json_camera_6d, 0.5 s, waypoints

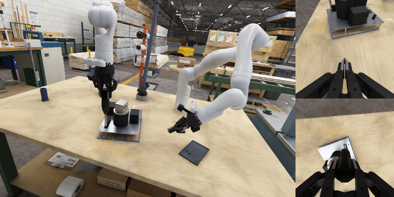R -197 -25 679, -9 91 40, -93 -22 29, 34. L 127 155 736, -76 49 43, 28 -35 89, 2. Camera 501, 10 -91 -39
{"right": {"position": [-0.197, -0.025, 0.679], "rotation": [-0.350, 0.350, -0.869, -0.932, -0.221, 0.286], "gripper": 0.034}, "left": {"position": [0.127, 0.155, 0.736], "rotation": [-0.589, -0.798, -0.130, 0.280, -0.352, 0.893], "gripper": 0.002}}

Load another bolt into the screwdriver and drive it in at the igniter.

{"right": {"position": [-0.198, -0.015, 0.685], "rotation": [-0.350, 0.350, -0.869, -0.932, -0.221, 0.286], "gripper": 0.024}, "left": {"position": [0.127, 0.155, 0.736], "rotation": [-0.589, -0.798, -0.130, 0.280, -0.352, 0.893], "gripper": 0.000}}
